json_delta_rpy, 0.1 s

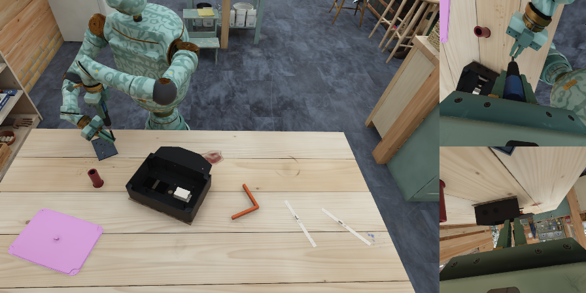R 430 47 133, -15 84 -52, -98 -18 0, 8. L 426 60 307, 0 1 -100, -91 -41 0, 27. Base. Camera 946 849 1083, -59 -28 -76, -48 88 4

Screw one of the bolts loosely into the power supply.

{"right": {"position": {"x": 1.1, "y": -4.8, "z": 2.8}, "grip": 0.08}, "left": {"position": {"x": 0.7, "y": 10.8, "z": 1.7}, "rotation": {"roll": 0.0, "pitch": 0.0, "yaw": 1.5}, "grip": 0.00}}
